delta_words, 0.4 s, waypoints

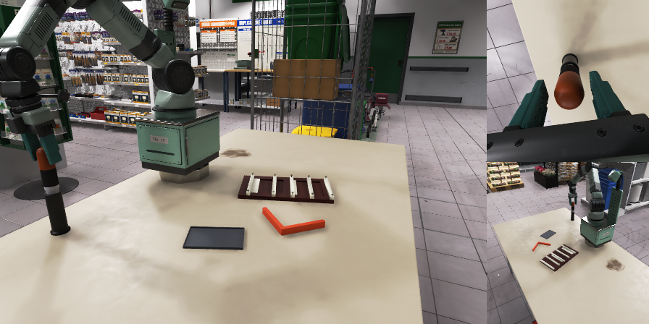R -491 240 754, 8 99 14, 89 -1 -45, 58. Camera 450, 0 32 95, 100 0 0

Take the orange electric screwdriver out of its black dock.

R right 1 down 44 tipaway 0
